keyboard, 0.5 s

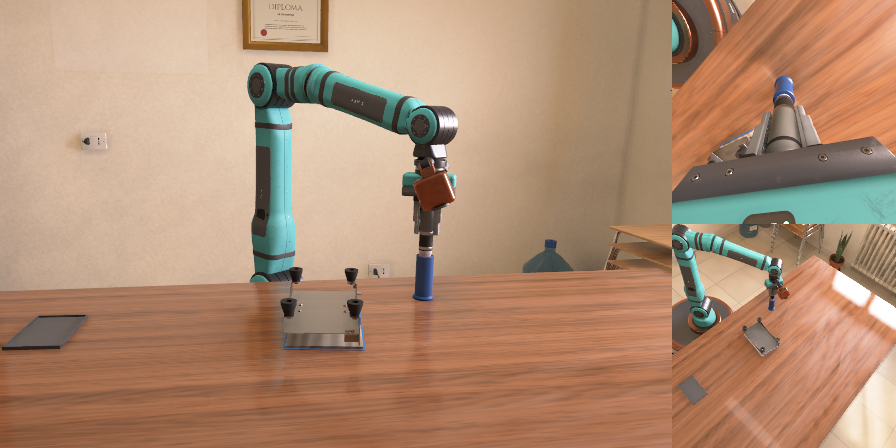R 204 258 1193, -1 100 -1, 96 0 -27, 30. Base. Camera 418, 0 21 98, 100 -2 0

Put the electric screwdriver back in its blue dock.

> a1 f1 z17
